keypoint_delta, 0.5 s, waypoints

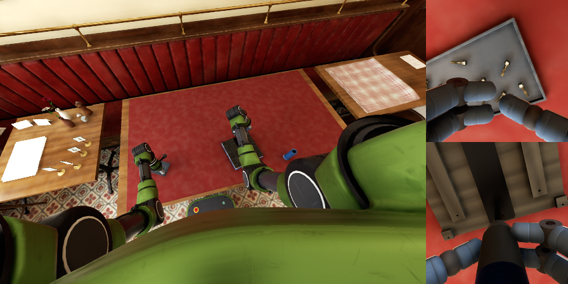R 186 838 487, 0 100 -2, -97 -1 -23, 19, tips 0 -18 127, 12 19 130, -12 16 129. L -354 938 271, -9 99 10, 69 14 -71, 3, tips 0 10 130, 12 -9 130, -12 -9 131. Base. Camera 1738, 0 89 45, 100 0 0

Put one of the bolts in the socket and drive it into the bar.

R501511498484501496513501503t500518489i500484492m500487494 L500500501498500503504501496t500500500i500500500m500499500 B500500500
